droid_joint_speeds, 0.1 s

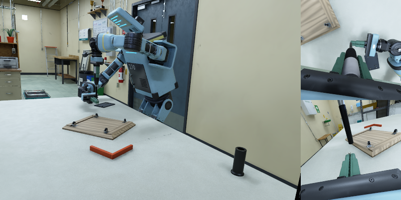R joints 59 16 -59 73 -58 54 -91, 450 89 79, -17 97 -16, 98 18 0, 2. L joints 123 29 -95 105 100 -87 75, 458 100 262, -1 0 -100, -1 -100 0, 31. Torso joints 446. Base. Camera 966 1506 419, -55 -81 -20, -83 55 6

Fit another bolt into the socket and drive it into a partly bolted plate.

[0.00, 0.00, 0.00, 0.00, 0.00, 0.00, 0.00, 1.00, 0.00, 0.00, 0.00, 0.00, 0.00, 0.00, 0.00, 1.00, 0.000, 0.000, 0.000, 0.00]
